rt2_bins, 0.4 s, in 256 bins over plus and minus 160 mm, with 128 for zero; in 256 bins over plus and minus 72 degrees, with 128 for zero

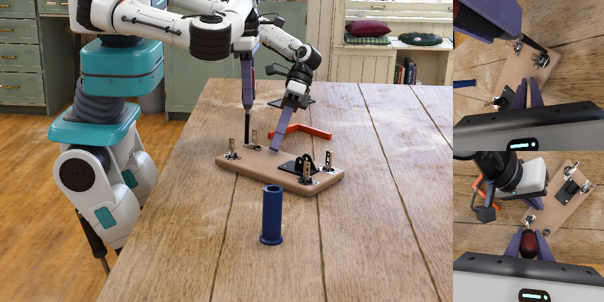R 396 -82 162, 7 -1 -100, -9 -100 0, 32. L 470 -122 44, -29 -51 -81, -8 86 -51, 9. Base. Camera 485 -1640 619, -9 93 -36, 100 10 1

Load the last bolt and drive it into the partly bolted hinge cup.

0 128 128 127 128 128 128 255 128 128 128 128 128 128 236 128 128 128
